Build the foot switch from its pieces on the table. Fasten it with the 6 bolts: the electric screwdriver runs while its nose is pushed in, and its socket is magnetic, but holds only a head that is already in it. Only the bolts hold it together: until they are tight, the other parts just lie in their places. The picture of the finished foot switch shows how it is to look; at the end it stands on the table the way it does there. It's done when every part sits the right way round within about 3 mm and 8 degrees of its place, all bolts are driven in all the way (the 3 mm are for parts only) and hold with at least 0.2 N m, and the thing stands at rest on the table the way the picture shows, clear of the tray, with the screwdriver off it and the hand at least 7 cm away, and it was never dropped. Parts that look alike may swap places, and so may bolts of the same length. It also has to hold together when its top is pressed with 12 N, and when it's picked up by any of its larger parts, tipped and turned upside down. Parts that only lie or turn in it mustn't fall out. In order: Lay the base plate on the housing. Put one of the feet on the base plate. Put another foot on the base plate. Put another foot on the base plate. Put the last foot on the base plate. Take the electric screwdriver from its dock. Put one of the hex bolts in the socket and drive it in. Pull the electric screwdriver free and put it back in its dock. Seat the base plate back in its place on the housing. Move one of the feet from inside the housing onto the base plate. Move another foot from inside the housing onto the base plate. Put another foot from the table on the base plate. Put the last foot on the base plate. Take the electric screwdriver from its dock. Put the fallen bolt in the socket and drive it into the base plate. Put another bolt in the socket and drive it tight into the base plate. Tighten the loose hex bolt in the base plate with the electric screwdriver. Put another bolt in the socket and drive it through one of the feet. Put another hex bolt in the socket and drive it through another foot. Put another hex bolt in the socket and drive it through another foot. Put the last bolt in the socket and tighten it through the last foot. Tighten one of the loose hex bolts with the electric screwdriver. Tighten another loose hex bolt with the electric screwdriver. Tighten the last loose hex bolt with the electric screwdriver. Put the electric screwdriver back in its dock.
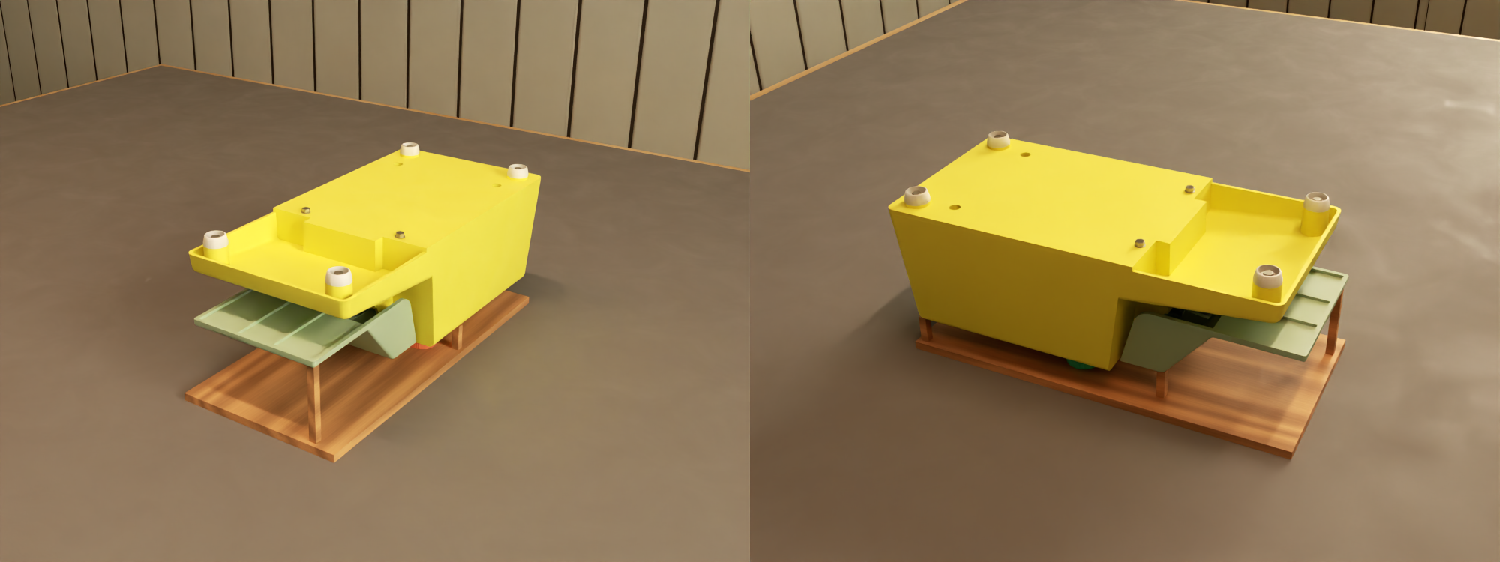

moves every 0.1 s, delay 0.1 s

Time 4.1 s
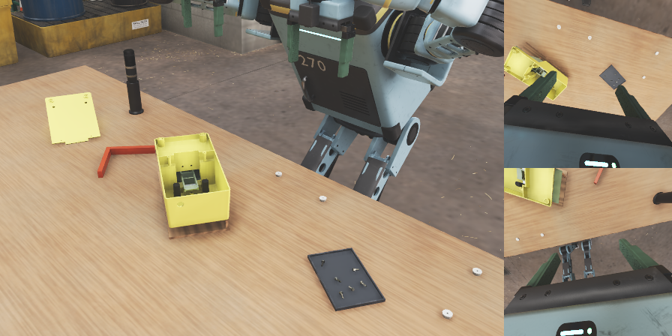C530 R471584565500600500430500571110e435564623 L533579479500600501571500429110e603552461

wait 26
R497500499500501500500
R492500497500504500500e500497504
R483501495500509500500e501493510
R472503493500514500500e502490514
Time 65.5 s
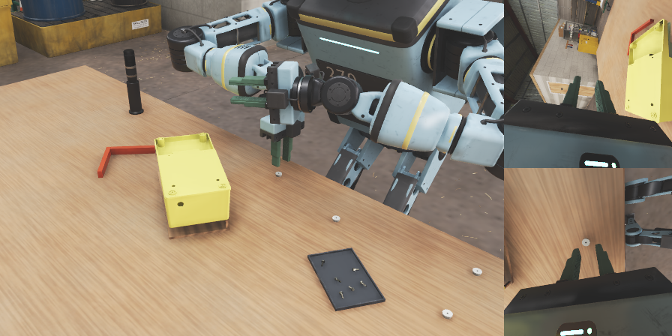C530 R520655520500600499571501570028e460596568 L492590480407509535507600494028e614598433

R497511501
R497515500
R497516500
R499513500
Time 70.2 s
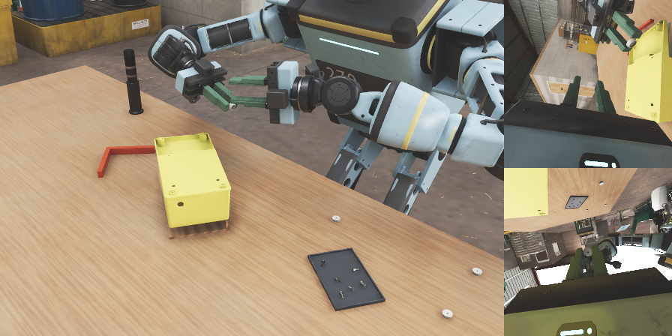C530 R490606500567528431571501570016e454608613 L492590480407509535507600494028e614598433

R493472479486500485500
R499477479488500488500
R504484481492500492500
R506490485496500496500
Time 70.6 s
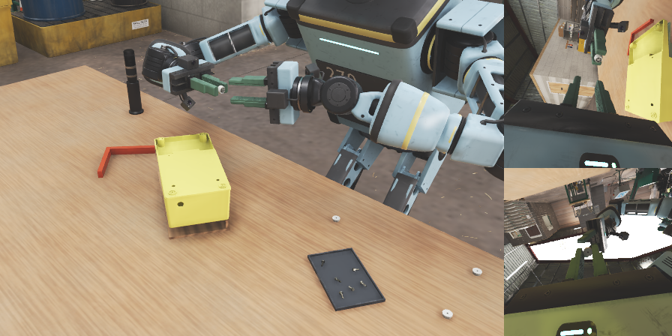C530 R486594491570498429571500570016e457617604 L492590480407509535507600494028e614598433

R507495491498500498500
R505499495
hold
hold
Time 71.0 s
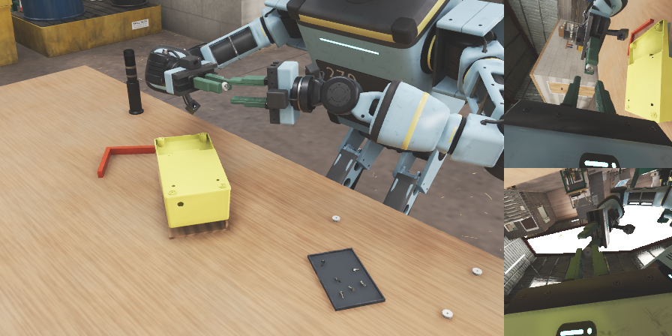C530 R489591487570492429571500570016e458619599 L492590480407509535507600494028e614598433

R500500500
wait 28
L499500501
L497501503
L495501506
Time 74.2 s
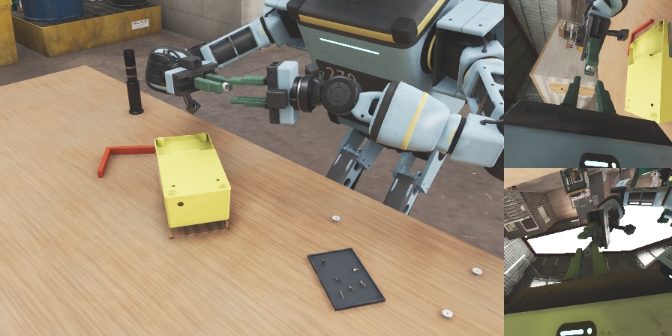C530 R489591486570492429571500570016e458619598 L491590480407509535507600494028e614598433

L494500508
L494500508
L494502506
L496501505
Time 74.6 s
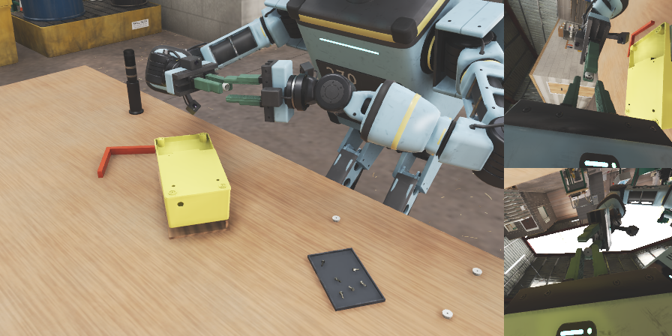C530 R489591486570492429571500570016e458619598 L489591484407509535507600494028e610601434

L498500503
L499500501
hold
hold
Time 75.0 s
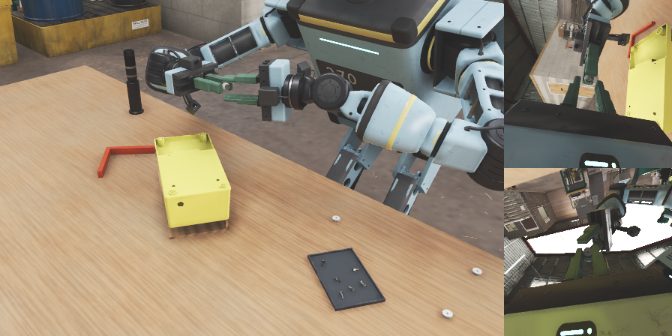C530 R489591486570492429571500570016e458619598 L488591485407509535507600494028e608602435

L500500500500500500495
hold
L500500500500500500495
hold
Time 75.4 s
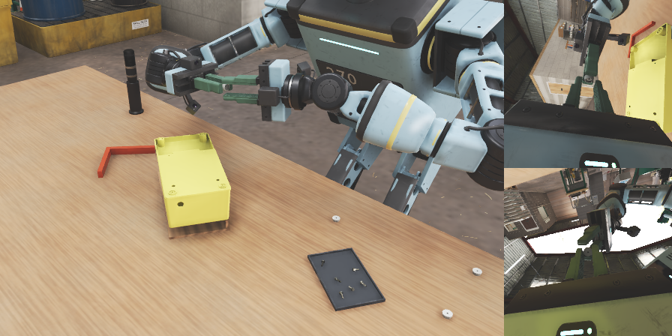C530 R489591486570492429571500570016e458619598 L488591485407509535507600494018e608602435

L500500500500500500495
hold
L500500500500500500495
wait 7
R500500500500500500515
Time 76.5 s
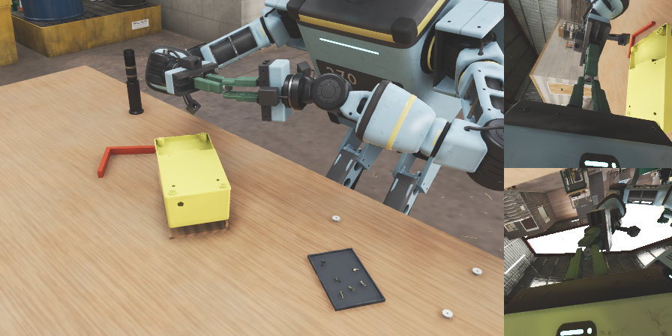C530 R489591486570492429571500570016e458619598 L488591485407509535507600494015e608602435

R500500500500500500512
hold
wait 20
R499500501 L501501499
R497500503 L503501498499500500500e504494498
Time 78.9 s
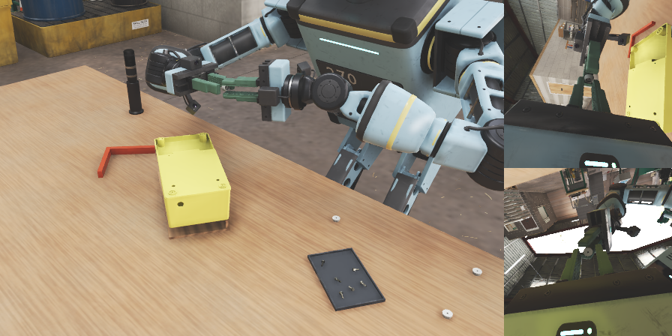C530 R489591486570492429571500570028e458619598 L488591485407509535507600494015e608602435

R495498505 L505502494496500498500
R492496508 L506503490492499497500
R490491510 L506507487488499494500
R488486512 L505512484483499491500
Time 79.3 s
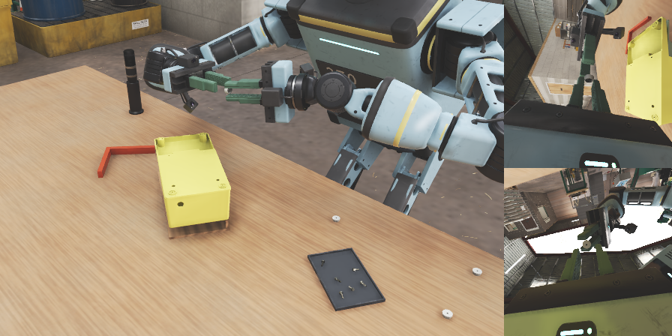C530 R487590489570492429571500570028e458619600 L490592482407513533509599488015e611597433

R489481511 L503515483479500489500
R491480508e494486505 L500518483477501488500
R494482505 L497519484476502487500
R496487503 L494520486476503487500
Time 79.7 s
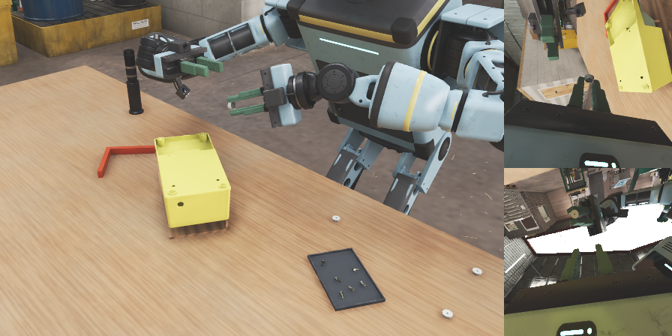C530 R482583493570492429571500570028e456614603 L491598475410535526523589460015e612583432

R498493502 L493521489477504486500
L493522490478505485500
R500499500 L493522490478506485500e474479508
L493522491478507485500
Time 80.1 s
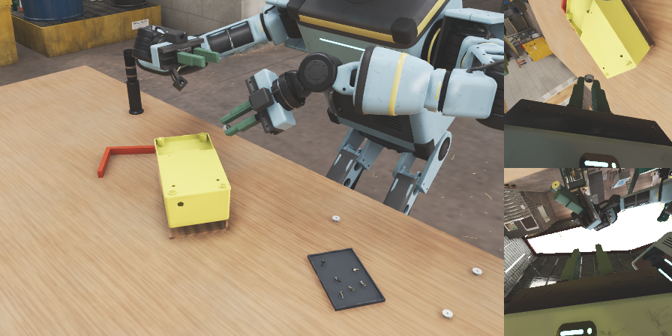C530 R481579494570492429571500570028e455612604 L488607470421560515535563431015e604574434

L493522492480508484500
L495524493481509483500
L496522494482509483500
L497522494483509484500
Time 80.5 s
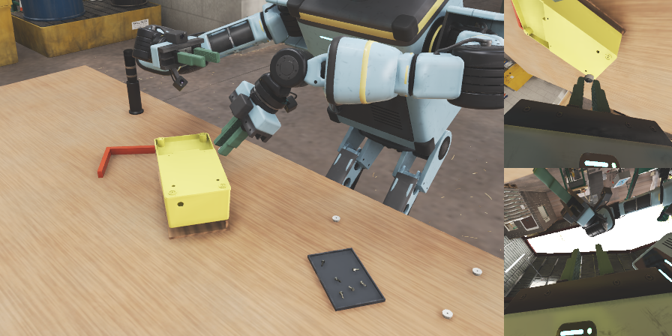C530 R481579494570492429571500570028e455612604 L486617466439579502536530412015e592568439

L498520495486509486500
L500519497490507489500
L500515498494504493500
L500510499497502496500
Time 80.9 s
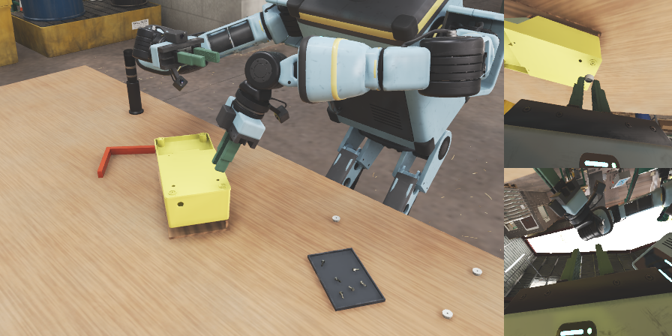C530 R481579494570492429571500570028e455612604 L485626464456589491528504404015e581566444

L500505499
hold
L500501500500500500500
L500500500
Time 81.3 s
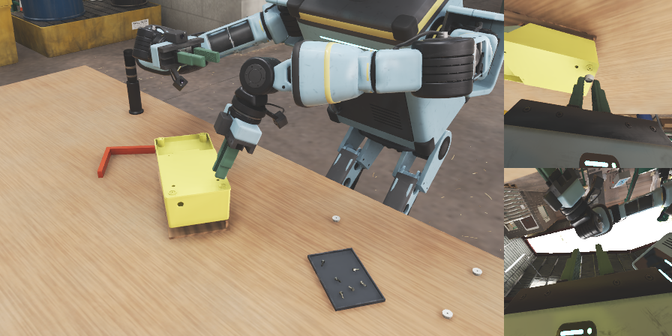C530 R481579494570492429571500570028e455612604 L485629464459591490526500403015e580567445

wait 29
L500501500
L500503501
L500506501
L500509501
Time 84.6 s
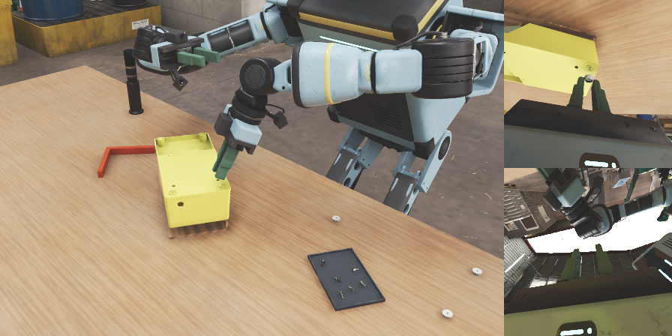C530 R481579494570492429571500570028e455612604 L485629464459591490526500403015e579567445

L500511501
L500509501
L500506500
L500503500
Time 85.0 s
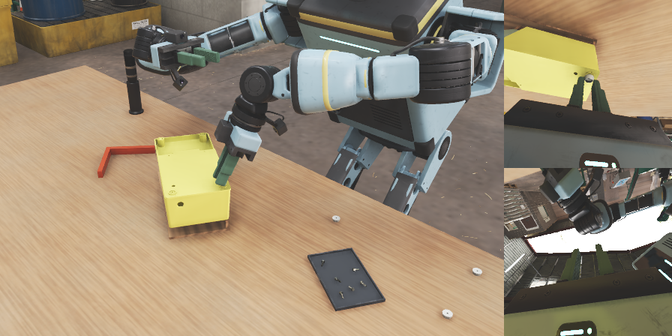C530 R481579494570492429571500570028e455612604 L485633464459591490526500403015e579569445

hold
L500501500
hold
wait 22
L500500500500500500514
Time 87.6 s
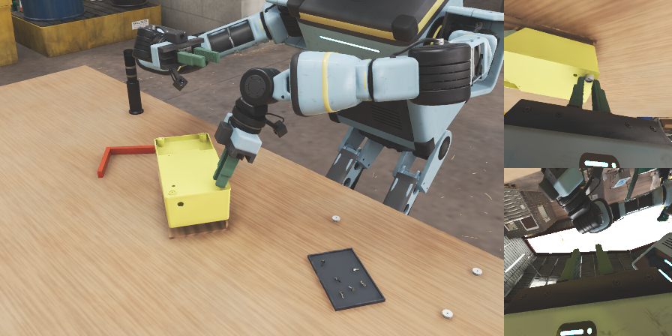C530 R481579494570492429571500570028e455612604 L485634464459591489526500403015e579569445

L500500500500500500513
hold
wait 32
L500499500
L501496500
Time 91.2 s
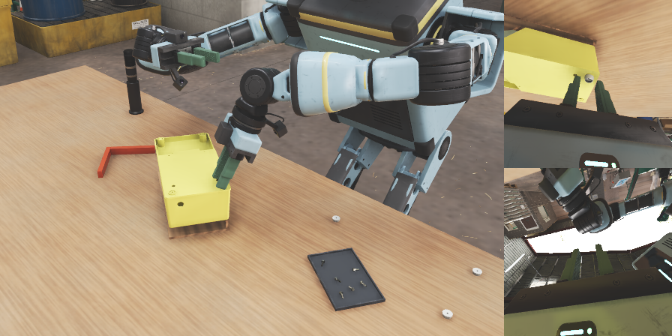C530 R481579494570492429571500570028e455612604 L485634464459591489526500403028e579569445

L504492498501498500500e504492500
L510488494503494499500
L519485489505490498500
L527481483507485499500
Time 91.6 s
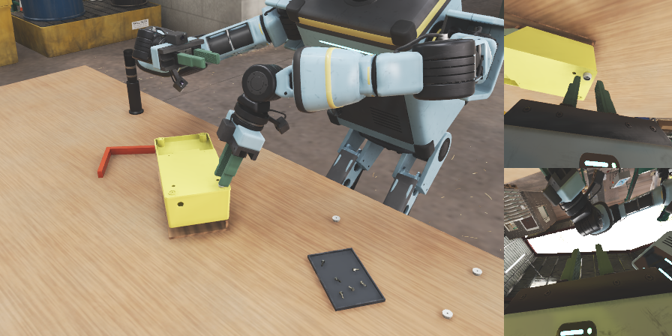C530 R481580494570492429571500570028e455613603 L487632463460591490530502405028e581567444

L536486479509481498500
L541489476510478497500
L544494474510476496500
L546497473510475496500e540497489
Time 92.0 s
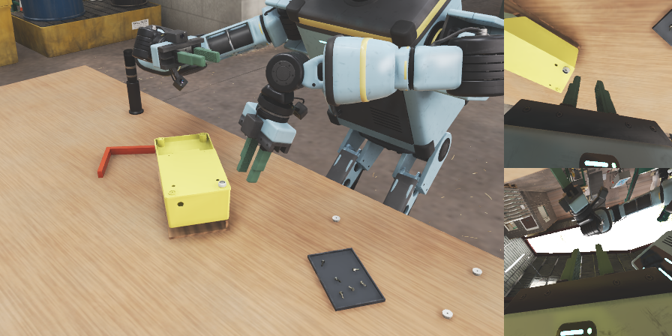C530 R481579494570492429571500570028e455613603 L501625454465593491554512417028e594564439

L546500473509475497500
L546503472509475497500
L547507472509475496500e539504495
L546507472508475496500
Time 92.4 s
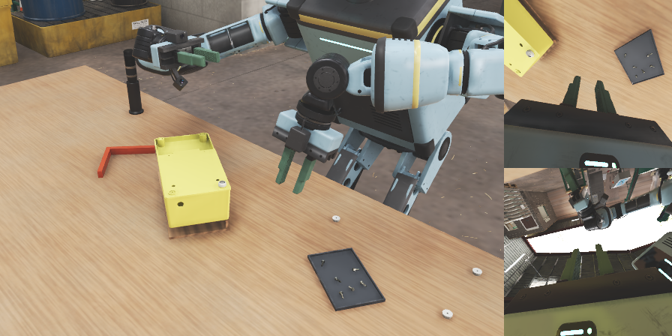C530 R481579494570492429571500570028e455612604 L521624442473596493582519445028e612564434

L546508472507475496500
L546511473507475496500
L546513473506475495500
L545514473506475495500e531507503
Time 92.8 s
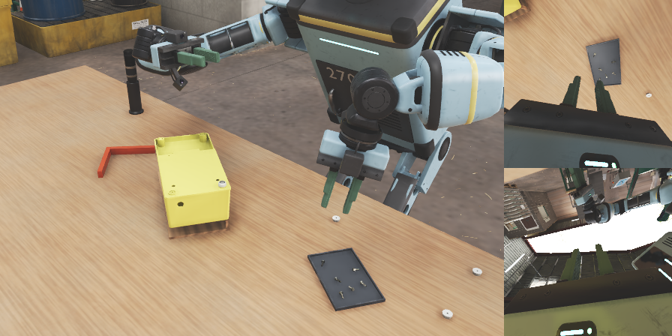C530 R481579494570492429571500570028e455612604 L541628430481598495597518482028e629567433

L544516473505474496500
L544517473504474496500
L544520474504474495500
L543522475504475495500
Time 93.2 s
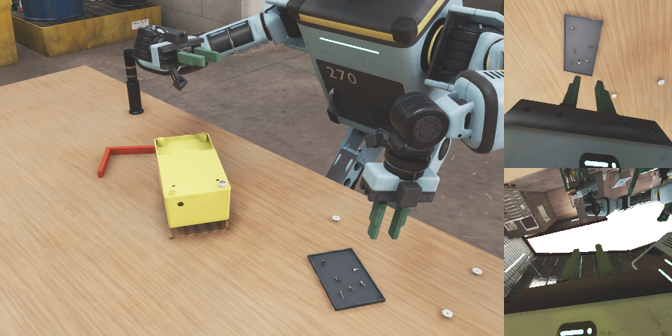C530 R481579494570492429571500570028e455612604 L561635418489599497597512521028e642572435

L541525477503475495500e518508505
L538527479503476495500
L531527482502479496500
L524526486501484497500
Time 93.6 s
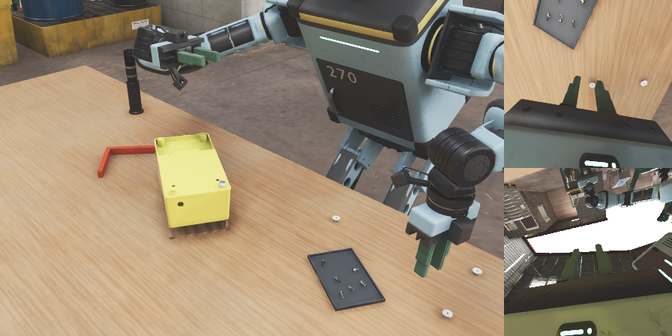C530 R481579494570492429571500570028e455612604 L578645408496600500583503556028e650576437

L515520491500489498500
L508513495500494498500
L503508499500498499500
L500503500
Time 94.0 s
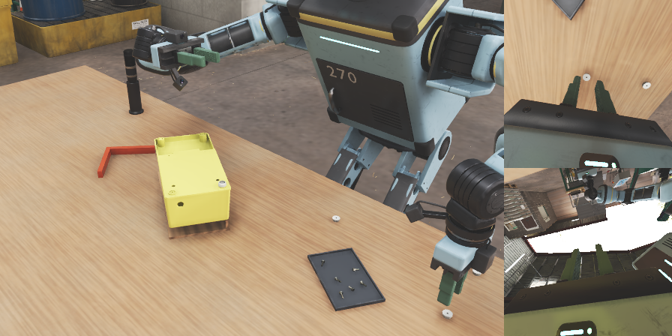C530 R481579494570492429571500570028e455612604 L586654404500600501571499570028e652579437

hold
hold
hold
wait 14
L500503499
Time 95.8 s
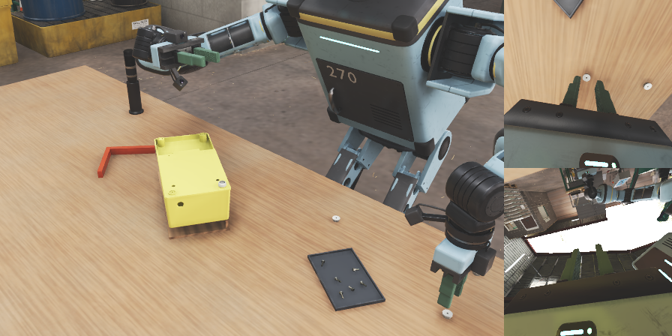C530 R481579494570492429571500570028e455612604 L586655404501600501571499570028e652579437

L501507498
L501512498
L501516498
L500515498
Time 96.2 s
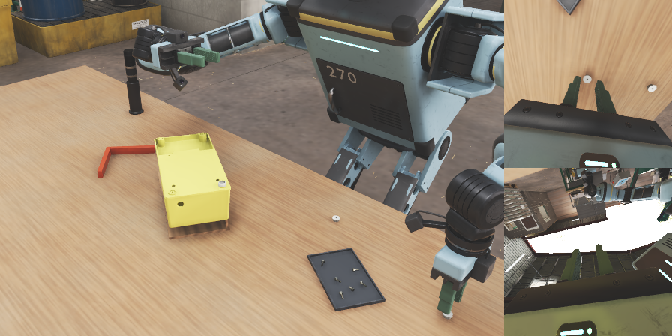C530 R481579494570492429571500570028e455612604 L586659403501600501571499570028e651580437

L500511499
L500506499
L501504500
hold
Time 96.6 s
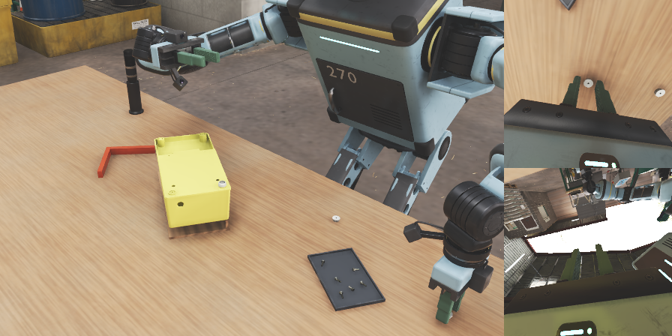C530 R481579494570492429571500570028e455612604 L586663403501600501571499570028e650581437

hold
L500500500500499500495
hold
L500500500500500500495
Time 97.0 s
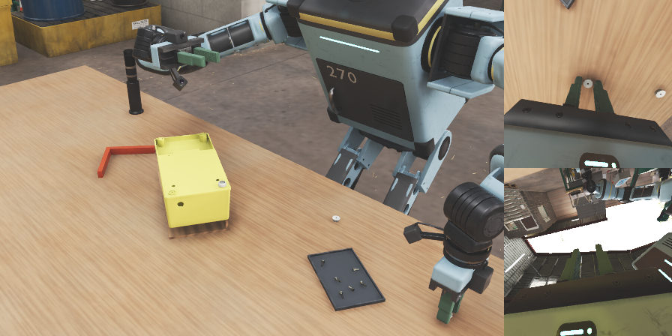C530 R481579494570492429571500570028e455612604 L587663403501600501571499571023e650581437

hold
L500500500500500500495
hold
hold
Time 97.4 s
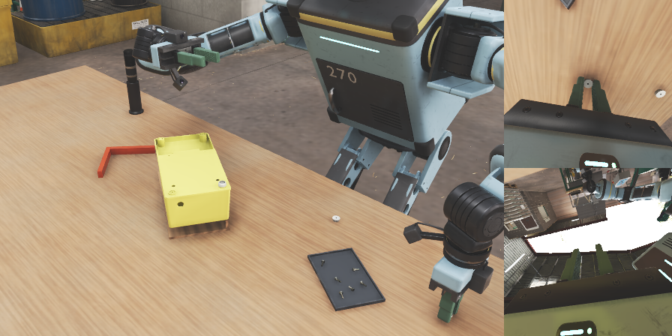C530 R481579494570492429571500570028e455612604 L587663403501600501571499571016e650581437

hold
L500500500500500500495
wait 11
L499499500
R501501499498501503500 L499497500
R502502498496503506500 L498493501501500501500
R504503496492504510500 L495486505503500503500
R505505494489506514500 L490479509505500505500e504493501
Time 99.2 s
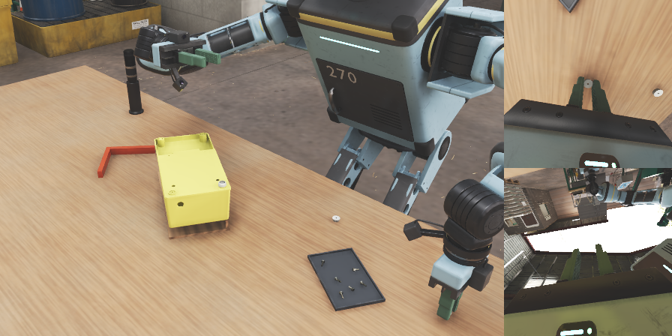C530 R482580493568493427573508568028e455612604 L586661403499600502571499571016e650581437

R507507492487508519500 L482472514508500508500
R508508492485509523500 L475468519511500511500
R508507491484509525500 L470465524514500514500
R509509490484509526500 L466466526516500515500
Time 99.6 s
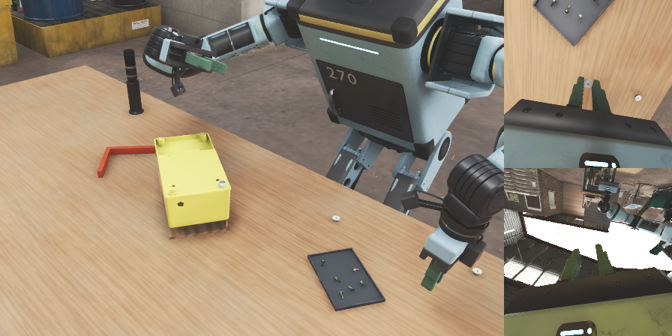C530 R485583490561497421572543554028e456614604 L577649410486598515571500571016e651579437

R509509490485509526500 L464467527516500515500
R509508490486509527500 L463468529516501516500e494496498
R508507490487508527500 L463468530515500516500
R508506490488507528500 L463468530515500516500
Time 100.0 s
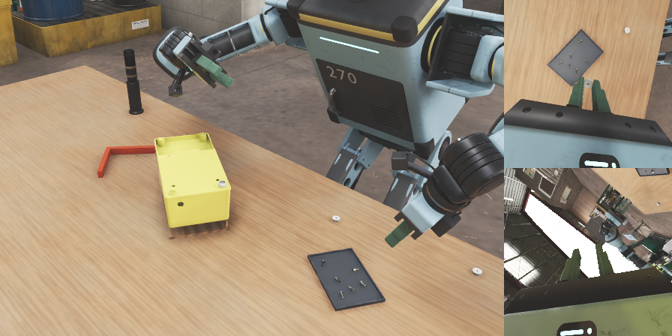C530 R489586485550501414553579532028e457615604 L562634422465586537571499570016e650578437

R509508490489507528500 L463470530516500516500
R509506490489507528500 L462469530516500516500
R509505490491506526500e494488494 L462470530516500515500e489502496
R509504489493505523500 L463471530516500516500
